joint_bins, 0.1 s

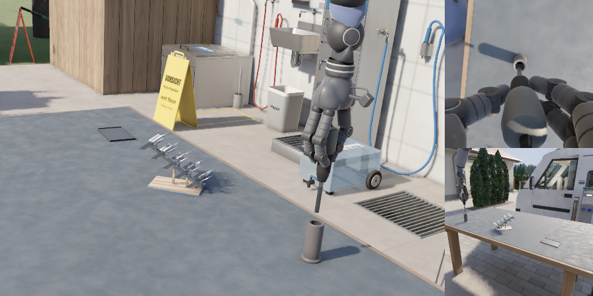R joints 87 29 -106 95 -73 -5 146, 768 -122 260, 0 -1 -100, 98 18 0, 20, tips 0 -21 176, 15 22 178, -15 20 178. Torso joints 943. Base. Camera 1628 722 657, -54 -78 -32, -84 54 8

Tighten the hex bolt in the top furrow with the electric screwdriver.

128 131 128 128 128 128 125 8 128 128 128 128 128 128 128 128 128 128 128 128 128
